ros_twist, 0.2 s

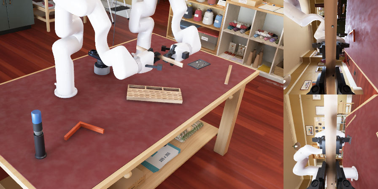R 429 -23 257, 0 100 0, 1 0 -100, 20. L 476 23 257, -1 -100 0, 0 0 -100, 20. Camera 1329 -1255 915, -53 68 -51, 76 65 8

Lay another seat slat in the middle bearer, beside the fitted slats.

right_twist: {linear: {x: 0.000, y: 0.000, z: 0.000}, angular: {x: 0.00, y: 0.00, z: 0.00}}
right_gripper: {position: 0.015}
left_twist: {linear: {x: 0.000, y: 0.000, z: 0.004}, angular: {x: -0.02, y: 0.03, z: 0.00}}
left_gripper: {position: 0.035}
